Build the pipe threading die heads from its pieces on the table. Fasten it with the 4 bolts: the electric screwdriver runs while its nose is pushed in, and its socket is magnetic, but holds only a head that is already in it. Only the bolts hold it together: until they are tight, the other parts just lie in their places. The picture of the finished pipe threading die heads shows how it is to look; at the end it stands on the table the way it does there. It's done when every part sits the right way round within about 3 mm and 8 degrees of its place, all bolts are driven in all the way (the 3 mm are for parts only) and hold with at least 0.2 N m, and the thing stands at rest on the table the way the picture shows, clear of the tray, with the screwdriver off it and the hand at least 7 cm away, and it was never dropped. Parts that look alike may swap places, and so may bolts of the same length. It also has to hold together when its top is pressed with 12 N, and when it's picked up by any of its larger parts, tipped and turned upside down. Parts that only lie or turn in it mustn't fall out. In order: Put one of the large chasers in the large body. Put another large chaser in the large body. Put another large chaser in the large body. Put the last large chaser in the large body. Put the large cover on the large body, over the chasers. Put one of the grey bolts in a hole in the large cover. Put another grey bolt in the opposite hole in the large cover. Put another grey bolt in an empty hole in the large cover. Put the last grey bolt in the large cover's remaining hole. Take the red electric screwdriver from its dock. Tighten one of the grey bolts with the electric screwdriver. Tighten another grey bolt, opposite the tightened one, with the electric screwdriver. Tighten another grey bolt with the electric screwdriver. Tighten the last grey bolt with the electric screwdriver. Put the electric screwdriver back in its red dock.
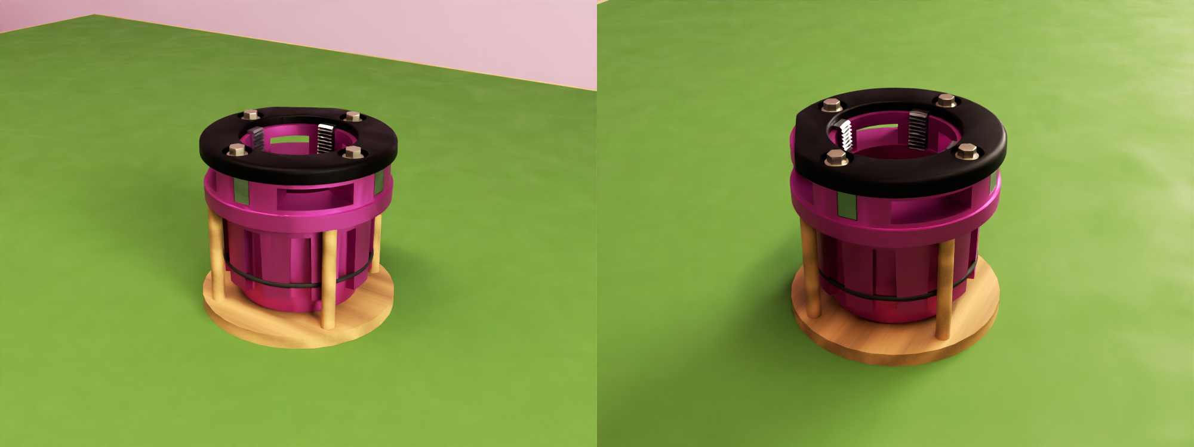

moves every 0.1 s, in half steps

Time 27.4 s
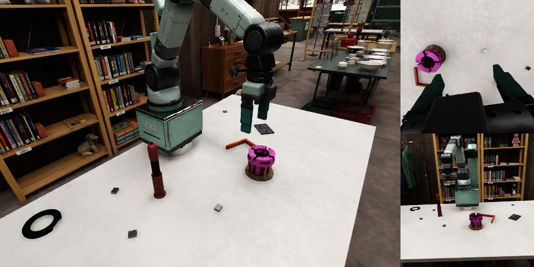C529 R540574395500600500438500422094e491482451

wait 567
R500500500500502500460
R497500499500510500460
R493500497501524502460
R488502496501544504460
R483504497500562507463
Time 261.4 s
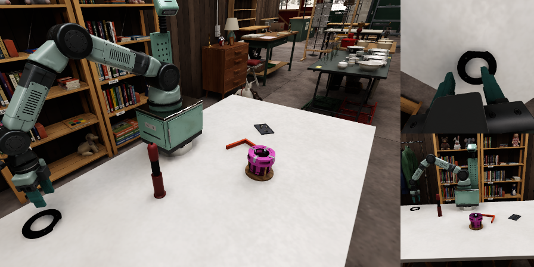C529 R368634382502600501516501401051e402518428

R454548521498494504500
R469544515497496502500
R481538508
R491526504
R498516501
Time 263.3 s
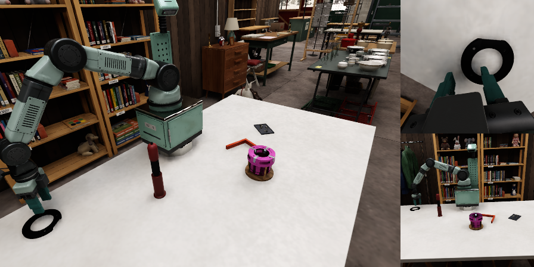C529 R360645386501600500519500402051e396527429

R501512502
R501524502
R500534500
R500536500
R500528500
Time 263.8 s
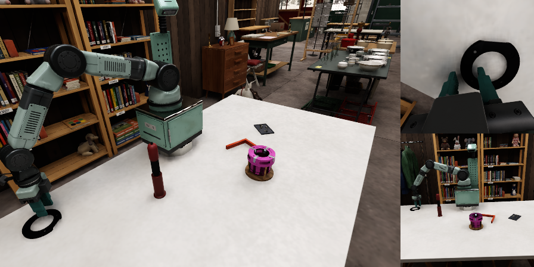C529 R361652386501600500519500402039e395532427

R501518502
R500512500
hold
hold
R500500500500500500462
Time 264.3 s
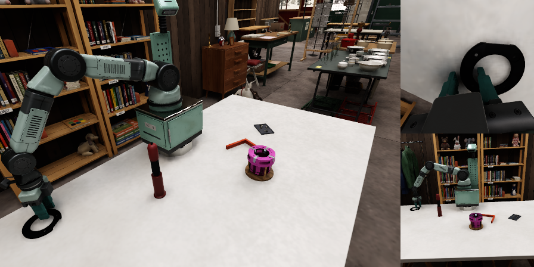C529 R361654386501600500519500402039e395534427

hold
hold
hold
hold
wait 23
R500498500
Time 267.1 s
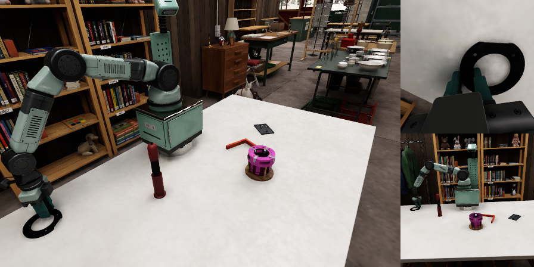C529 R361655386501600500519500402027e395534427

R500494500
R500484500
R499464498
R503444498
R526428488500496500500
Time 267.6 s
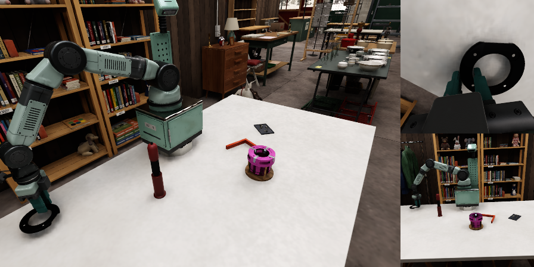C529 R361646386501600500520500402027e396529428

R554422476500490500500
R576424466500486500500
R586436467500484500500
R597444465499482498500
R601450467499482498500
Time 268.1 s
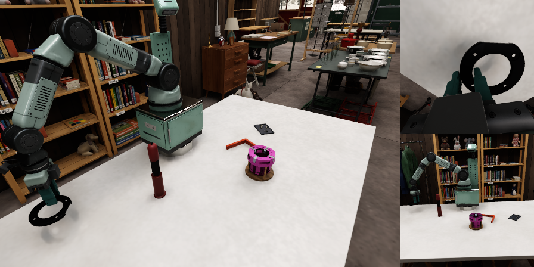C529 R382629378500600500533500405027e408513427

R603456470500482500500
R602462473500482500500
R606464475500482500500
R608468482499482498500
R608472486499482498500
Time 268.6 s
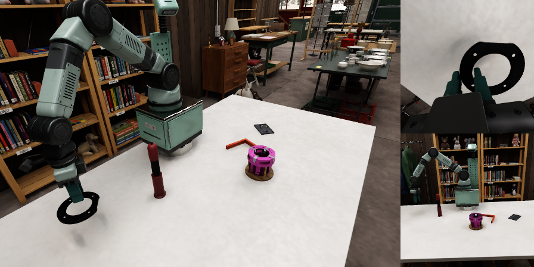C529 R409620372500600500547500412026e423503425

R612474488500480500500
R607478491500482500500
R610480496502482499500e561478498
R608480500501482497500
R613480504499480498500
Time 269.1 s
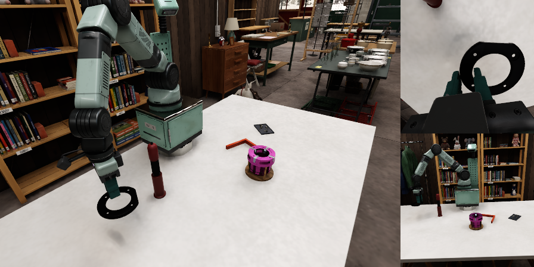C529 R437615370501600500561500421026e438496424

R610482511500480500500
R611484515500480500500
R609486519500480500500
R606486523499480498500
R607488528499480498500
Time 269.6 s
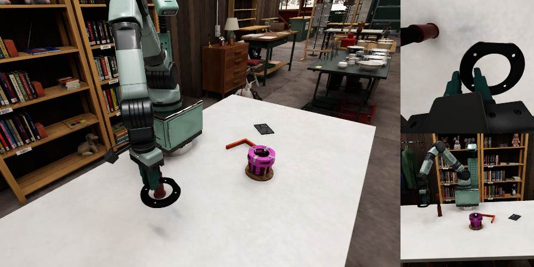C529 R463612374500600500573500432026e452492426

R606490533499480498500
R605492536502480499500
R605492539502480499500
R604492544500480500500
R601494548499480498500
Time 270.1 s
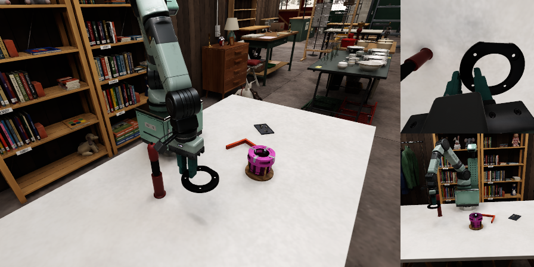C529 R490610384500600501584500446026e465489430

R598496550499480498500
R597498556500478500500
R595498560500478500500
R591498562502478499500
R590500567502478499500
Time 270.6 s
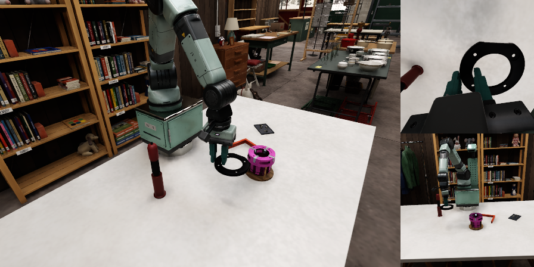C529 R517609400500600501594500465026e477488434

R584502569500478500500
R582504573499478498500
R580506577499478498500
R576510579502478499500
R573512581502476499500
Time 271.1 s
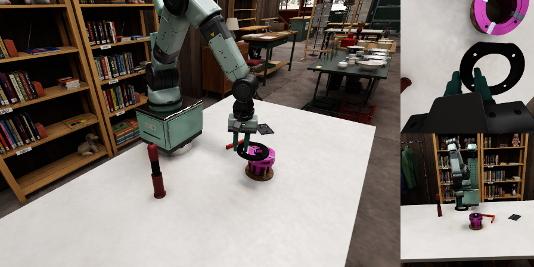C529 R538611419500600501599500484026e490488439

R566516581502478499500e555510528
R555520576499480498500
R546526566499482498500
R535530553500486500500
R523530538500490500500
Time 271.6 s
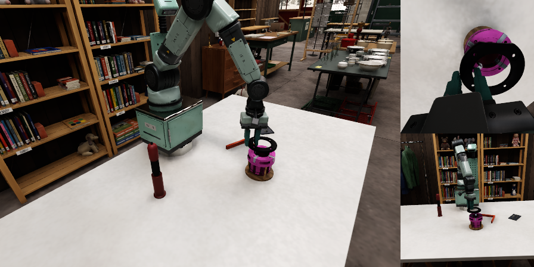C529 R549617435500600501600500500026e504492445

R514526522
R507520510501498497500
R502512503
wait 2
R500500500
hold
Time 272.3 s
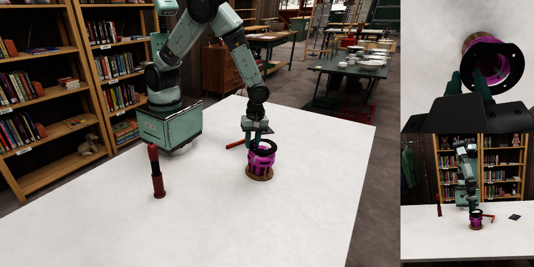C529 R551622438500600501600499502027e507495445

hold
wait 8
R500504500500500500500
R499512498
R499520498500502500500
R499524498502504499500
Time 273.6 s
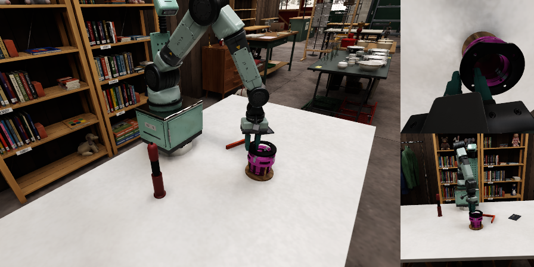C529 R551625438500600501600500501026e509496444

R502520499
R499514498
hold
R500502500
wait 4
R500500500
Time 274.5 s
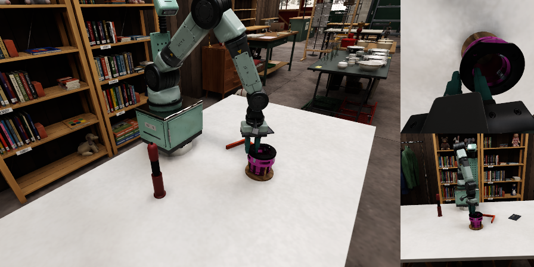C529 R551628438500600502600500500027e511498443

R500504500
R500506500
R501508502
R501506502
R500508500
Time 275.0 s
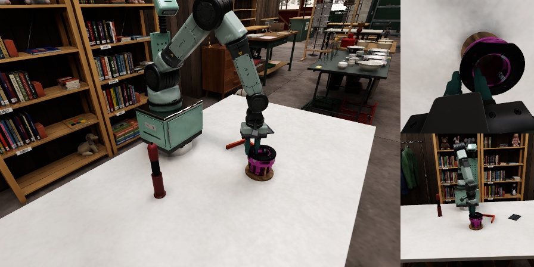C529 R551630438500600502600500500027e512499443

R500508500
R500498500
hold
hold
R500500500
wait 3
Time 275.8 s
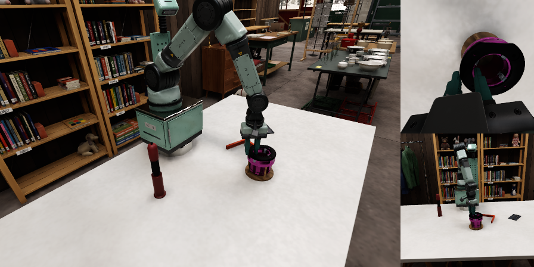C529 R551629438500600502600500500026e512499443

R500500500500500500514
R500500500500500500507
hold
hold
hold
